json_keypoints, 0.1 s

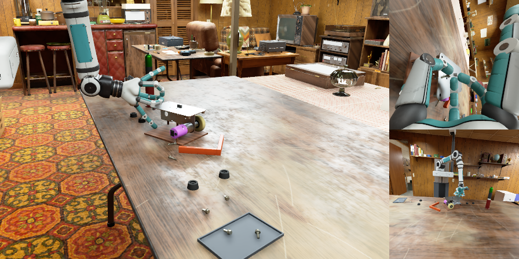R 604 275 122, 95 -20 -24, -11 -93 34, 16, tips 0 -16 133, 111 -36 131, 9 12 132, -9 13 133, -107 -35 134. Base. Camera 230 -858 437, 38 86 -35, 92 -40 0
{"arm": {"points": [490.2, 299.2, 150.8, 606.3, 291.9, 116.3, 602.4, 258.7, 128.4], "thumb": [0.0, -16.0, 132.6], "index": [111.1, -36.3, 130.7], "middle": [9.1, 12.2, 132.5], "ring": [-9.5, 13.1, 132.9], "little": [-106.7, -34.7, 134.3]}, "base": [0.0, 0.0, 0.000]}

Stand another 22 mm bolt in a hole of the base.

{"arm": {"points": [490.2, 299.1, 152.5, 606.5, 294.1, 117.0, 602.0, 256.2, 130.9], "thumb": [0.0, -18.0, 132.8], "index": [112.3, -36.7, 129.4], "middle": [10.5, 14.8, 132.6], "ring": [-10.7, 14.9, 132.8], "little": [-113.7, -36.7, 127.7]}, "base": [0.0, 0.1, 0.000]}
